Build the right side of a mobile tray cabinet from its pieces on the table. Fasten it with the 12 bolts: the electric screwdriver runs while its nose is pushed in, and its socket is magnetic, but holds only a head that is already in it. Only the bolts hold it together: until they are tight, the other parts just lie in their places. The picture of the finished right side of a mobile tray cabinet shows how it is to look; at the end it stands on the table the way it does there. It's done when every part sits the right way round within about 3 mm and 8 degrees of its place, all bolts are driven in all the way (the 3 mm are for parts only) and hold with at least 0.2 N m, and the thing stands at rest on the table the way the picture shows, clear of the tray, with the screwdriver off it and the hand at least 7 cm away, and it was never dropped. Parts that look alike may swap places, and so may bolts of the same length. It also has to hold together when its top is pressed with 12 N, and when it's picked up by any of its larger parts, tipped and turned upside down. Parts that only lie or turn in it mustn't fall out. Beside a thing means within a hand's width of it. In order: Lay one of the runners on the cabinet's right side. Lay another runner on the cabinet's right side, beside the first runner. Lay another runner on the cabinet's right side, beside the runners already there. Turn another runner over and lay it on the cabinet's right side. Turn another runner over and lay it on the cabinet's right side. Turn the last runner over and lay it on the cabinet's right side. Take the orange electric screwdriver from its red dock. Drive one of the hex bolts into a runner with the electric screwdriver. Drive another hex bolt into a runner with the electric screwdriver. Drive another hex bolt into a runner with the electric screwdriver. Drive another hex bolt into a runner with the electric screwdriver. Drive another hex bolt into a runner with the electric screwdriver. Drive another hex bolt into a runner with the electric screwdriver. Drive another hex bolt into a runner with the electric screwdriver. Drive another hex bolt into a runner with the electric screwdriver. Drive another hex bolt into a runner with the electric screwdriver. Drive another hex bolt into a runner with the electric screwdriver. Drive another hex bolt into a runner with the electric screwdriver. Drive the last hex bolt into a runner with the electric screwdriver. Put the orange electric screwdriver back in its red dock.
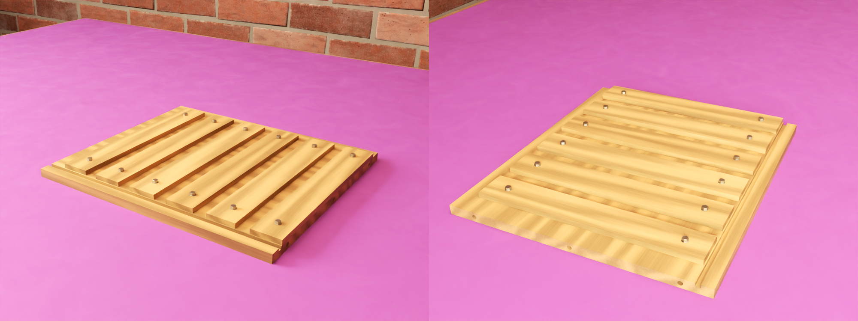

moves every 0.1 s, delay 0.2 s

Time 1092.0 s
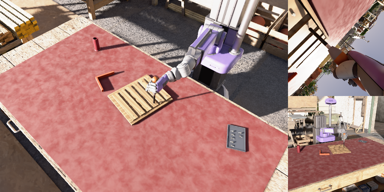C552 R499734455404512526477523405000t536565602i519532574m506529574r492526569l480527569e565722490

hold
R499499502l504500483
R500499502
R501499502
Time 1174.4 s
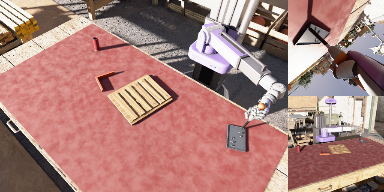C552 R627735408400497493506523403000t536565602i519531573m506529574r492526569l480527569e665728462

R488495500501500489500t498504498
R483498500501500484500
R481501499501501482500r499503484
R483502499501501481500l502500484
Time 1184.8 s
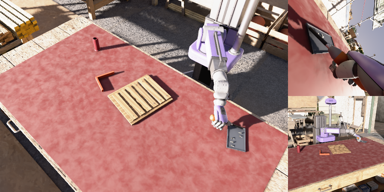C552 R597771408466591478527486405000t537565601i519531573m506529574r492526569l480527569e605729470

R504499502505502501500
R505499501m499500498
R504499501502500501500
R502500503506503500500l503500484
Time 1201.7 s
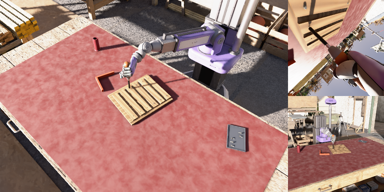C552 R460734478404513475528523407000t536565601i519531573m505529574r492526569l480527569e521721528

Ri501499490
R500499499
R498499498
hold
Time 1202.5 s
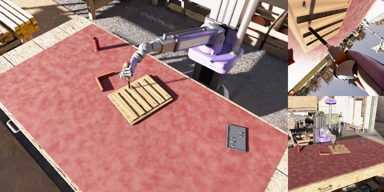C552 R460734477404512475528524407000t536565602i519531573m506529574r492526569l480527569e521721527

Rt498504498m499500498
hold
hold
hold
hold
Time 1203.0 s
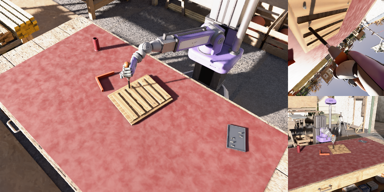C552 R460734477404513475528524407000t536565602i519531573m505529574r492526569l480527569e521721528

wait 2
R500500501m501500498
R500502501
R500503500
hold
R499502500
R499502500
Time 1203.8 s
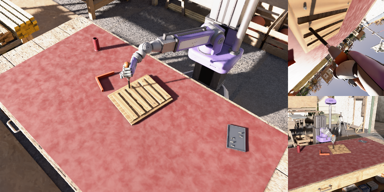C552 R460734477404513475528524407000t536565602i519531573m506529574r492526569l480527569e521722527

R499502500
hold
hold
Rt497504498
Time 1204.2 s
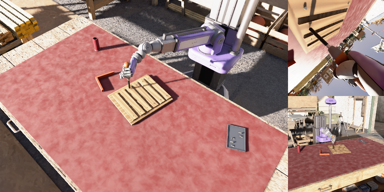C552 R460735477404513475528524407000t536565602i519531573m506529574r492526569l480527569e521722527

R500502500
Rm500500498
hold
Rm499500498
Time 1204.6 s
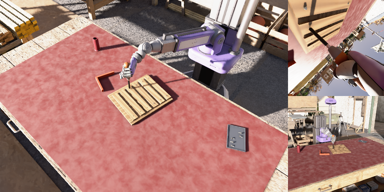C552 R460735477404513475528524407000t536565602i519531573m506529574r492526569l480527569e521722527

hold
hold
hold
hold
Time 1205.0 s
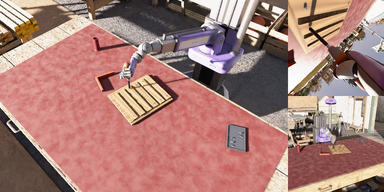C552 R460735477404513475528524407000t536565602i519531573m505529574r492526569l480527569e521722527

hold
Rm501500498
hold
Rt498504498
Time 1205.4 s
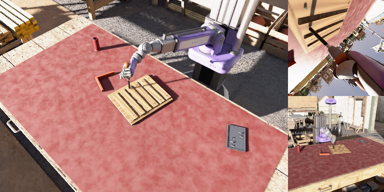C552 R460735477404513475528524407000t536565602i519531573m505529574r492526569l480527569e521722527

hold
hold
R500502500
hold
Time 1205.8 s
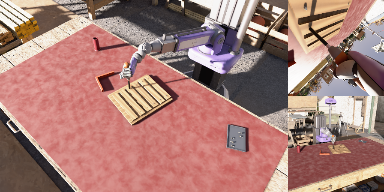C552 R460735477404513475528524407000t536565602i519531573m506529574r492526569l480527569e521722527

hold
R499502500
hold
hold
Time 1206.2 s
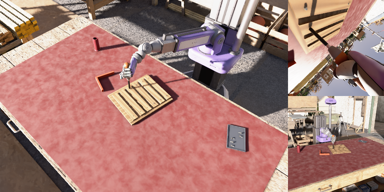C552 R460735477404513475528524407000t536565602i519531573m506529574r492526569l480527569e521722527

hold
R500502500
hold
Rt499504497
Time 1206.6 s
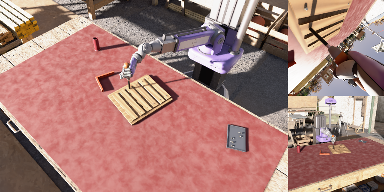C552 R460735477404514475528524407000t536565602i519531573m506529574r492526569l480527569e521722527

hold
Rm499500498
hold
R500502500t498504498
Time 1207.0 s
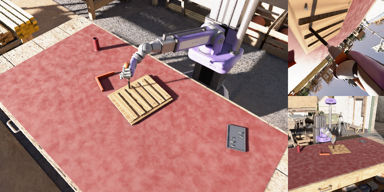C552 R460736477404513475528524407000t536565601i519531573m506529574r492526569l480527569e521722527

hold
hold
Rm501500498
R499502500
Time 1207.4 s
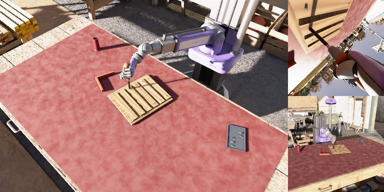C552 R460736477404513475528524407000t536565601i519531573m505529574r492526569l480527569e521722527

hold
hold
R500502501
hold
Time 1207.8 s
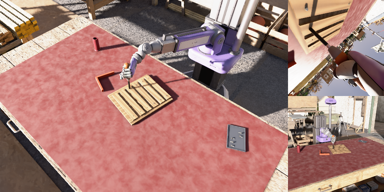C552 R460736477404514475528524407000t536565601i519531573m506529574r492526569l480527569e521722527

hold
Rm500500497
hold
hold
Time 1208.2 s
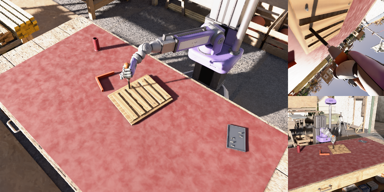C552 R460736477404513475528523407000t536565601i519531573m506529574r492526569l480527569e521723528

hold
Rt498505498
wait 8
Rt497505497
hold
hold
Rr499502483
hold
hold
Ri502499490r500503483
hold
hold
Ri501499490
hold
hold
Rm499499498
hold
hold
Rt498505497
Rr500503483
Rm501500497
hold
hold
hold
hold
hold
hold
hold
Rm500500498
Rt498504497r501503483
hold
hold
hold
hold
Rr500503483
hold
Ri500499490
R500501499501500500500
R499500498502500498500
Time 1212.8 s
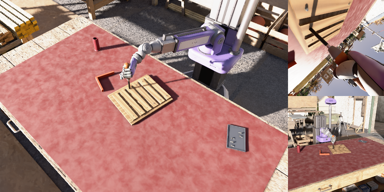C552 R460736477404513475528523407000t536566601i519531574m506529574r492526569l480527569e521723527

R494502494505500494500i501499490
R487506490508500489500
R483509488510500486500t499504498m500501498
R481510488511500484500r499502483
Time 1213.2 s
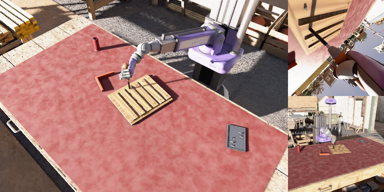C552 R457737475406522476530527408000t536565601i519531574m506529574r492526569l480527569e517719524

R482512488511500484500
R484512489510500485500t498504498
R488509491508500488500
R492504495506500492500m500500497
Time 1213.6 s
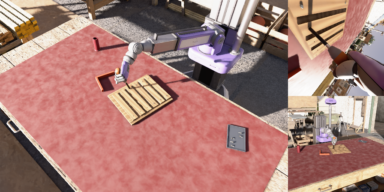C552 R451742471412543480536533413000t536565601i519531574m505529574r491526569l480527569e507714517

R496498498503500495500r500503483
R498493499502501497500
R503490498501500498500
R508490496
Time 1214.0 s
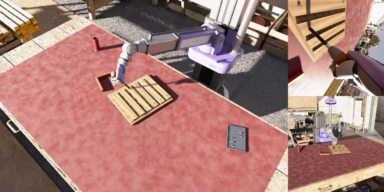C552 R448744469417553484539536415000t536565601i519531574m505529574r492526569l480527569e498709511

R521490491500498499500
R534491485501498499500m500499498
R545491479501497500500
R549491476501496500500
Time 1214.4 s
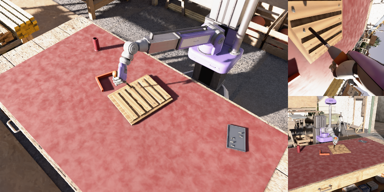C552 R453741466418554483541536416000t536565602i519531574m505529574r492526569l480527569e501707510

R550491474501496499500
R550491472501496499500r500503483
R550493472501496499500m500500497
R552494473501495500500
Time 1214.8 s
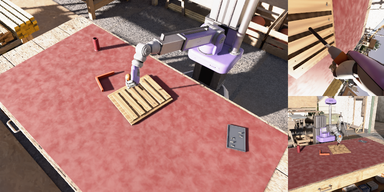C552 R475738455418554480545538419000t536565602i519531574m505529574r492526569l480527569e520704501

R552496474501495500500l504500484
R551497475501496500500
R551498476501496499500
R551498476501496499500l503500484
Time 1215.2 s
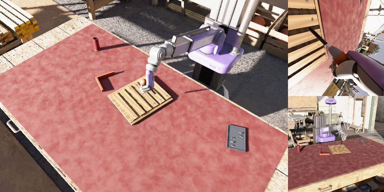C552 R495737444419553476549539422000t536565601i519531574m505529574r492526569l480527569e537703493

R551498475500495500500
R552497474500495500500
R551497476500495500500t498505498
R552498477500495500500
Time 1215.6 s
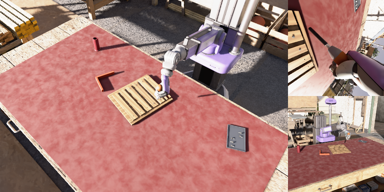C552 R516736434420553472553540425000t536565601i519531574m505529574r492526569l480527569e553703487

R551499478500496500500
R550500478500496500500
R550499478500495500500l502500484
R551499478499495500500
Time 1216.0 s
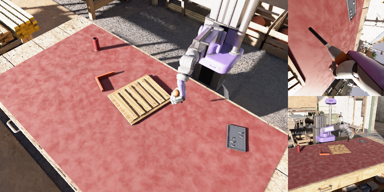C552 R536736424421552468556541428000t536565602i519531574m505529574r492526569l480527569e569703480

R552498478499495500500
R552498477499495500500t497505497m500500498
R552498477499495500500
R553498478499495500500l503500484
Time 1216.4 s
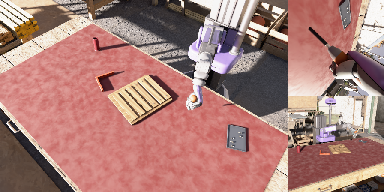C552 R557736415422550462560541432000t536565602i519531574m505529574r492526569l480527569e585704474

R552498479499495500500
R551498480499495500500i502500490
R550500481499495500500
R551502481498495500500
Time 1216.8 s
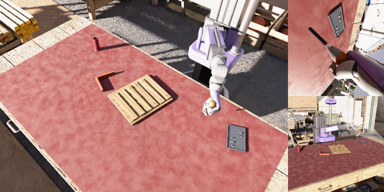C552 R578736406424549457564541435000t536565602i519531574m505529574r492526569l480527569e600704468

R553502480498495500500
R553502480498495500500
R552502480498495500500
R551504479498495499500i501499490
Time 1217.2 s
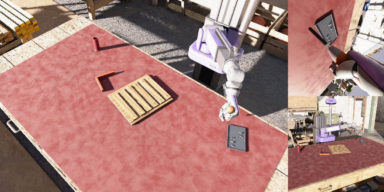C552 R598737398426547451567540438000t536565602i519532574m505529574r492526569l480527569e616706462

R549505480498495499500t498504497
R546507482499495500500
R535508487499496500500
R520507492499497499500
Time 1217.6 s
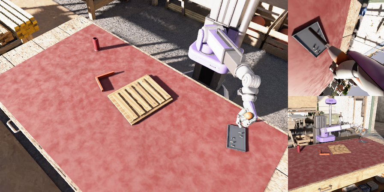C552 R616740390429545446570539441000t536566602i519532574m505529574r492526569l480527569e627708457

R508505497i501499489
Rm501500498
hold
R500498502
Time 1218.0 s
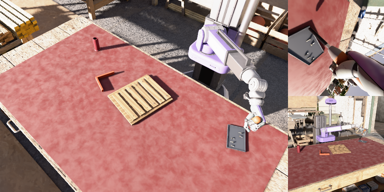C552 R624743387431544443572539442000t536566601i519532574m505529574r492526569l480527569e635711454

Rm500500498
hold
Ri500499489
Rt498503499
hold
hold
Rm499500498
hold
hold
hold
Ri501499490
hold
hold
Rm501500498
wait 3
R499498501
R498496502499500500500
R497495504496500500500
R496493506492499499500
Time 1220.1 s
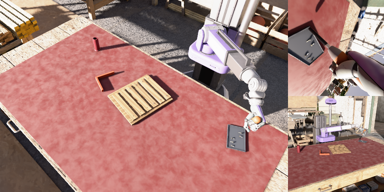C552 R624742387431544443572538442000t536565602i519532574m506529574r492526569l480527569e634711455

R494492507488499499500
R492490509485499500500
R490490510484499500500
R490490511484499500500i502499490m499500498
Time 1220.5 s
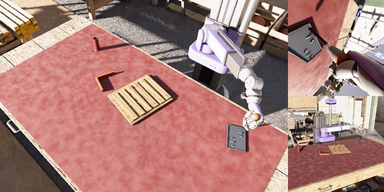C552 R622740389432537437573531439000t536565602i519532574m506529574r492526569l480527569e633714459

R491492510485499500500
R493495509487499500500
R495497506491500500500
R497499503495500499500
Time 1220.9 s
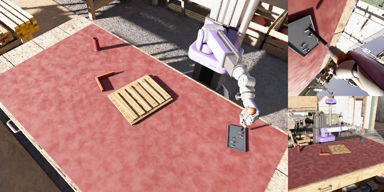C552 R618737392433523430574517435000t536565602i519531574m505529574r492526569l480527569e629720468

R499501500t499504498
Ri501499489l503501484
R500500500500500500500m501500498
hold
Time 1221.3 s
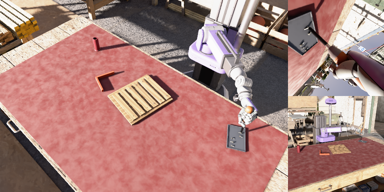C552 R617737392433518428574512434000t537565602i519531573m505529574r492526569l480527569e628724471

hold
Rt498504497
Ri500499490
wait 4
R500500500l502500485
R501501500t498503499
R501502499m499500498
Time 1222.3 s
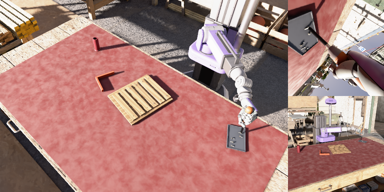C552 R618737392433518428574513434000t537566601i519531573m506529574r492526569l480527569e628724471

R500501499
Rt497503498
R499500500
hold
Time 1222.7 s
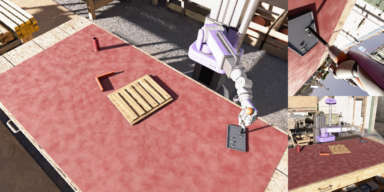C552 R618738391433518428574513434000t537565602i519531573m505529574r492526569l480527569e628725470

R499500500
hold
R500500501m501500498
R500500501l503500484
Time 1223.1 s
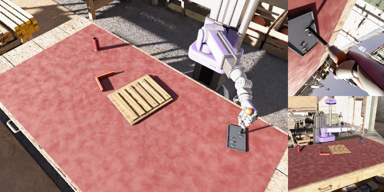C552 R618739391433518428574512434000t536565601i519531573m505529574r492526569l480527569e628725470

hold
hold
Rt498504499i501499490
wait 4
R499499501
Rt498505497
R499498502
R499498502500501500500
R499499503500503500500i502499490m500500498
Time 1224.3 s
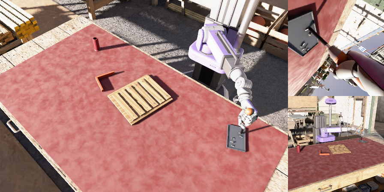C552 R618739391433519428574512434000t536565602i519531574m506529574r492526569l480527569e628725470

R497499506500504500500
R495498508500504500500
R493498509500504501500
R493499508500504501500
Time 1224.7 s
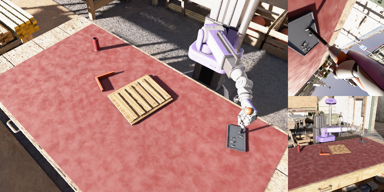C552 R616739393430519431571512431000t536565602i519531574m506529574r492526569l480527569e629725471

R493499509500504500500
R493499509500505500500
R493499509500505500500m499500498
R493499509500504500500i501499489
